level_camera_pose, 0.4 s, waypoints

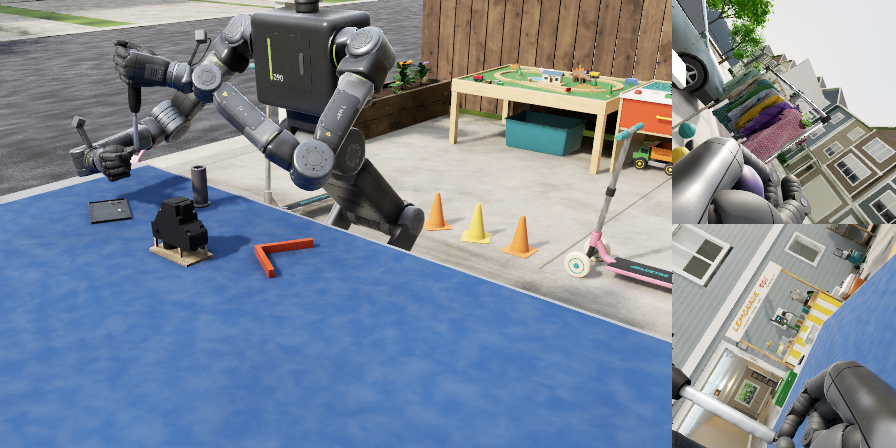R -467 482 1649, 96 -24 -11, -12 0 -99, 0, tips 17 41 106, 19 54 108, 7 43 69, -10 41 62, -21 40 56. L -499 252 1677, -76 -21 62, 60 13 79, 0, tips 36 -63 103, 20 -36 69, 5 -35 69, -9 -31 65, -22 -32 60. Base. Camera 1423, 0 38 93, 100 0 0
R383621662596476489488500401000t500500500i500500500m500500500r500500500l500500500 L375563669424479562560513579000t500500500i500500500m500500500r500500500l500500500 B500500500

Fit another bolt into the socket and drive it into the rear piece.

R383620662595476481480498402000t501501500i500499498m500500499 L375563670424480562560513579000t499498499i501490486m500490491r500490490l501491488 B500501500
